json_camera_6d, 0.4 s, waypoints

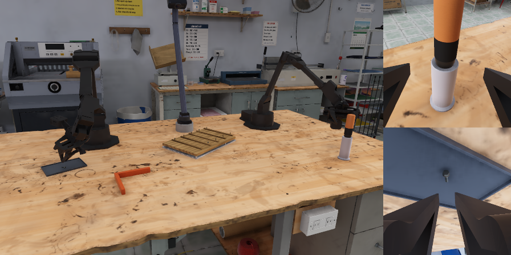R -488 119 1060, -56 72 41, -31 28 -91, 14. L 671 -16 1215, -25 59 -77, -96 -9 25, 63. Camera 1230, 1 -96 -29
{"right": {"position": [-0.488, 0.119, 1.060], "rotation": [0.766, 0.640, -0.066, -0.308, 0.275, -0.911], "gripper": 0.014}, "left": {"position": [0.671, -0.016, 1.215], "rotation": [-0.078, -0.804, -0.590, -0.964, -0.090, 0.251], "gripper": 0.063}}

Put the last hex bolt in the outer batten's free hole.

{"right": {"position": [-0.488, 0.145, 1.066], "rotation": [0.770, 0.635, -0.063, -0.299, 0.271, -0.915], "gripper": 0.014}, "left": {"position": [0.671, -0.016, 1.215], "rotation": [-0.081, -0.804, -0.589, -0.964, -0.088, 0.252], "gripper": 0.062}}
